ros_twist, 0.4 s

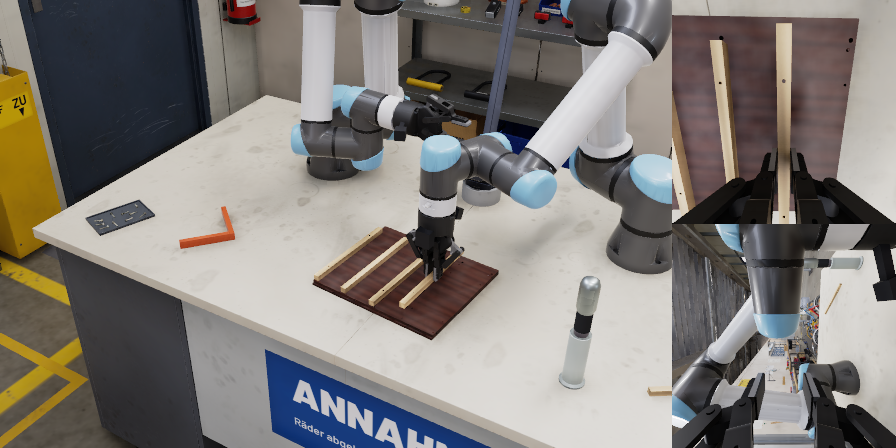R 250 31 299, 9 100 0, 0 0 -100, 42. L 437 75 69, 0 0 -100, 8 100 0, 12. Camera 1658 630 1026, -71 -46 -54, -54 84 -2

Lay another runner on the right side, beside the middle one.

right_twist: {linear: {x: 0.000, y: 0.000, z: 0.000}, angular: {x: 0.00, y: 0.00, z: 0.00}}
right_gripper: {position: 0.042}
left_twist: {linear: {x: -0.002, y: 0.000, z: -0.035}, angular: {x: 0.01, y: 0.00, z: -0.02}}
left_gripper: {position: 0.001}
